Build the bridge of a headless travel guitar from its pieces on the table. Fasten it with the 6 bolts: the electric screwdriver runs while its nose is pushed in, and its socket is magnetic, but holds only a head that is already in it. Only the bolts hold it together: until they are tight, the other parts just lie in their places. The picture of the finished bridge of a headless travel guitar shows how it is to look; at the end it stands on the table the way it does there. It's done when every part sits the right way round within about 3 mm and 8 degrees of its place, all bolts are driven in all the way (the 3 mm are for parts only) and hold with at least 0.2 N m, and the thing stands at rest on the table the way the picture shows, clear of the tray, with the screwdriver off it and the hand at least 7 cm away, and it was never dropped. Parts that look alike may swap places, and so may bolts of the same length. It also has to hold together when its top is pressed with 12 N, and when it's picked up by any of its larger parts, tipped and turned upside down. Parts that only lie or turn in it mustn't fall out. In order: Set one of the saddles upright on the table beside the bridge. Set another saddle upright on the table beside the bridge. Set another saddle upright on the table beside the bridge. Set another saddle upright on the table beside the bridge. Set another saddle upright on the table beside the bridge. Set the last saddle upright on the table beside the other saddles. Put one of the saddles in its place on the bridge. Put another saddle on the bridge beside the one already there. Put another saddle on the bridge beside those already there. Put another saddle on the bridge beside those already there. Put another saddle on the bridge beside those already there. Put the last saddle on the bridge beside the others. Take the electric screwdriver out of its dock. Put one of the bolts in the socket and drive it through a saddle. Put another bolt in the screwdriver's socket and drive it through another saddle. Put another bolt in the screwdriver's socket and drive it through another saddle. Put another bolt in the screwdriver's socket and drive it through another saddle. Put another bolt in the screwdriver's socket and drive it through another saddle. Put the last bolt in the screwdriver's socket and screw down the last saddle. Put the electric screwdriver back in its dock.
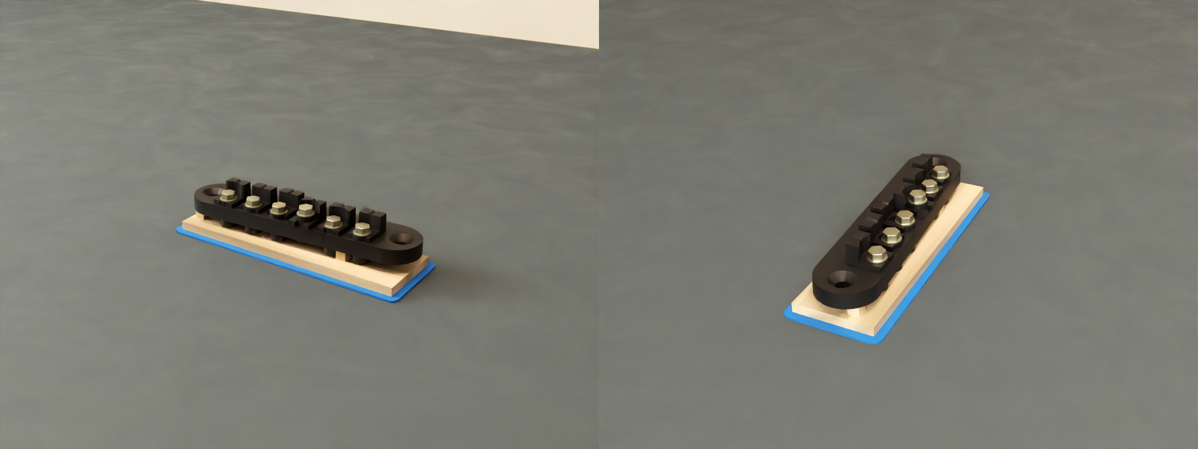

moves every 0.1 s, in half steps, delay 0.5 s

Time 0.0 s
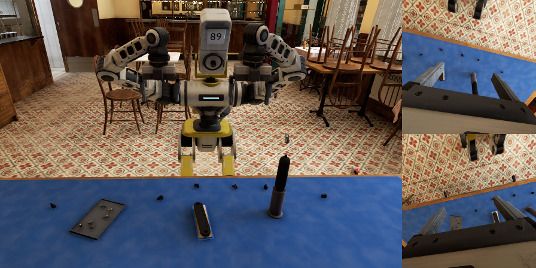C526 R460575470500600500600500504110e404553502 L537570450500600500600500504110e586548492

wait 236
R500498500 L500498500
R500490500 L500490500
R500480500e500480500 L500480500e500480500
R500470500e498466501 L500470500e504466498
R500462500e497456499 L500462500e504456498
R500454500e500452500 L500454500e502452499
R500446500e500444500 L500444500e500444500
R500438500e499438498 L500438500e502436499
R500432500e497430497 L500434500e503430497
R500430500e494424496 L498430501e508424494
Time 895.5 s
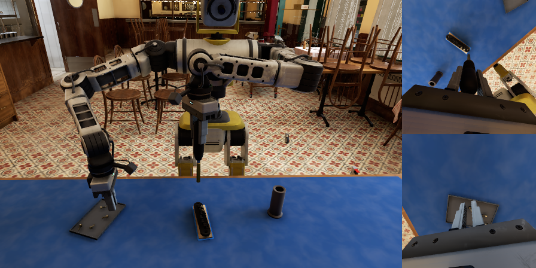C526 R429636395506600500517500401013e393560455 L496584409499600500446500584031e567538420

hold
hold
hold
hold
hold
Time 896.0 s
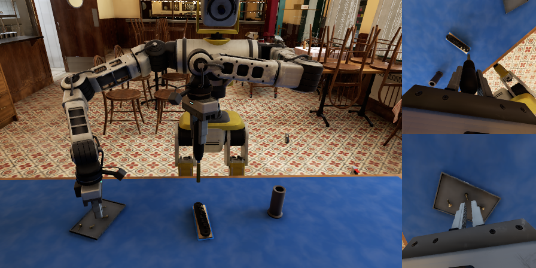C526 R421641393501600500533500406013e393560455 L496584409499600500446500584031e567538420

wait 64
R503502501
R505506502
R507510506500498500500
R507510506
R507508506
R506508504
R503508501
R500510500
R499510498
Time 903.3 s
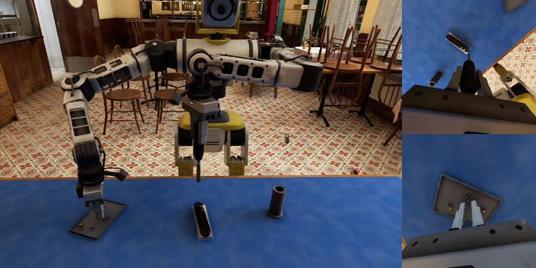C526 R422642394501600500533500406013e393561455 L496584409499600500446500584031e567538420

R500508500
R500506500
R500508500
hold
R500500500
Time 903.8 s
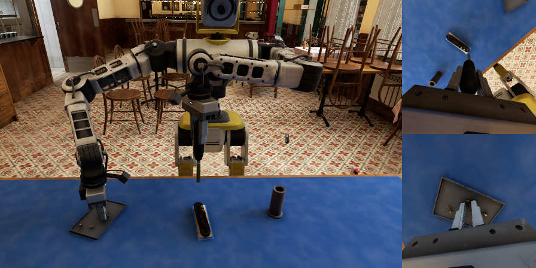C526 R423645395501600500533500406013e394562455 L496584409499600500446500584031e567538420

hold
hold
hold
hold
hold
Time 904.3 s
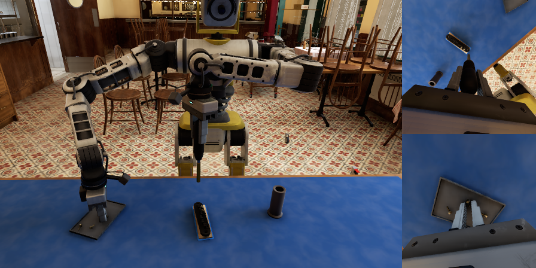C526 R423646395501600500533500406013e394563455 L496584409499600500446500584031e567538420

R500500500500500500497
hold
R500500500498500501497
hold
R498500501500500500497
R500500500
hold
R500500500500500500507
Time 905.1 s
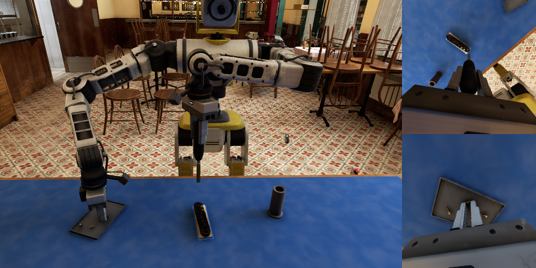C526 R423646395501600500533500406010e394563455 L496584409499600500446500584031e567538420

hold
hold
hold
hold
R500500500500500500507
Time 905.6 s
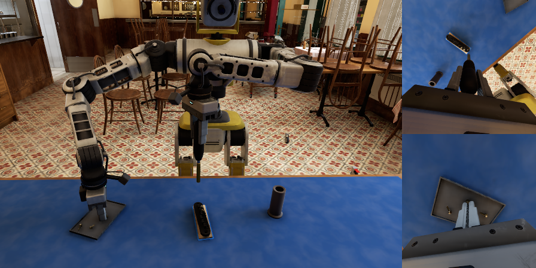C526 R422646394500600500533500406003e394563455 L496584409499600500446500584031e567538420

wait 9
R500500500500500500509
R501494502
R501488502
R503476501501500497500
R509466500502502495500
R526462504504510485500
R547466511507516472509
R567470516510522460500
R580472521511528451500
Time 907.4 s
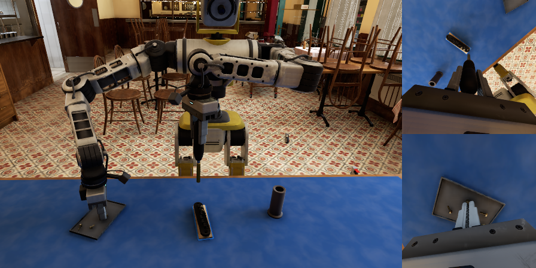C526 R423645395500600500533500406003e394562455 L496584409499600500446500584031e567538420

R585474523509530447500
R585478523506530447500
R585484523502530446500
R586488520500530447500
R585488518496528447500
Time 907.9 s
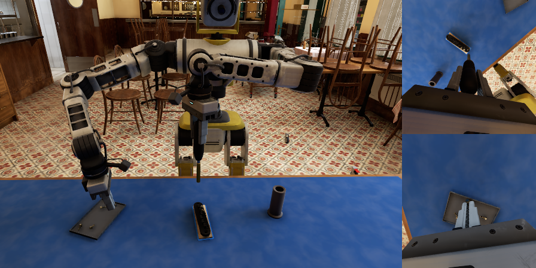C526 R432636397520598504523499403004e392560457 L496584409499600500446500584031e567538420

R583488519494528448500
R582490520490528450500
R582494520488528450500
R582498520486528451500
R581500518483528453500
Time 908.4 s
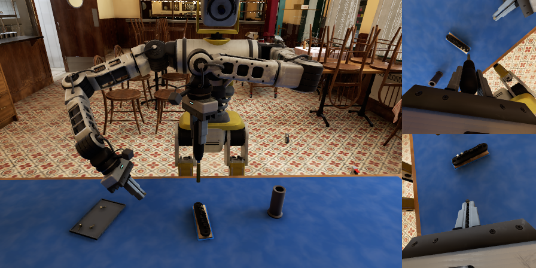C526 R456630403564576496494500400004e389562465 L496584409499600500446500584031e567538420

R574504512484526461500
R562508507488522468500
R551508501491512480500
R538506496494506492500
R525504493
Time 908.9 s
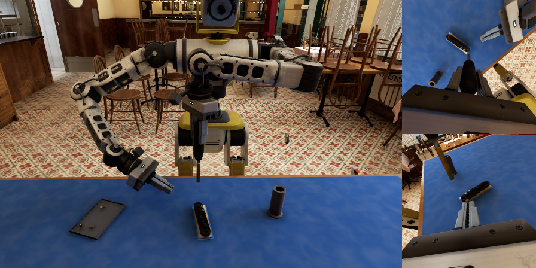C526 R478628408588538471468500405004e392574475 L496584409499600500446500584031e567538420

R515502495
R507502497
hold
hold
hold
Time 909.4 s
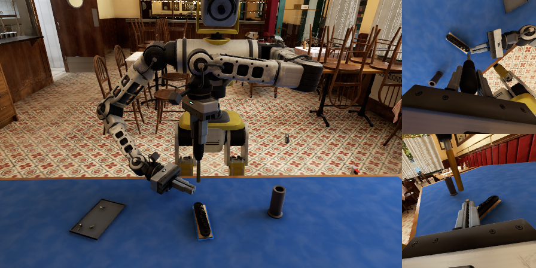C526 R494629409588512453453500412004e406594487 L496584409499600500446500584031e567538420

hold
R500498500
hold
hold
hold
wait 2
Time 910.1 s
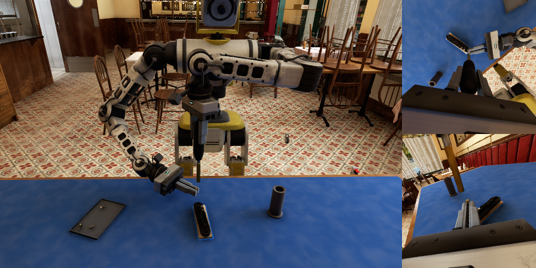C526 R496630408588512453453500412004e407595486 L496584409499600500446500584031e567538420

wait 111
L500500500
L497508497
L494514496
L491516495
L494514496
L497510499
L500506500
L500504500
L500504500
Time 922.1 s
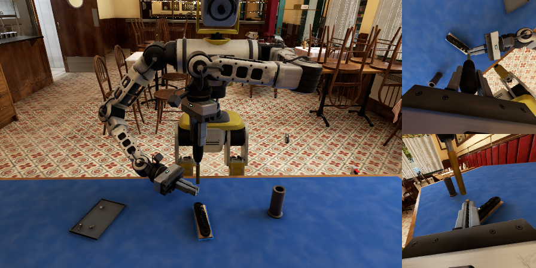C526 R496630408588512453453500412004e407595486 L495585408499600500446500584031e566539420

L500504500
L500504500
L500506500
L498506501
L498508501
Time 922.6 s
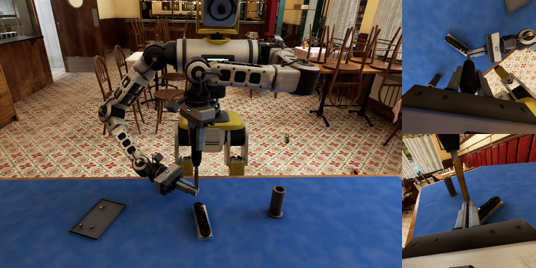C526 R496630408588512453453500412004e407595486 L494589408499600500446500584031e565541420

R501494502499500498509 L498508501
L500508500
L500508500
R502496499
hold
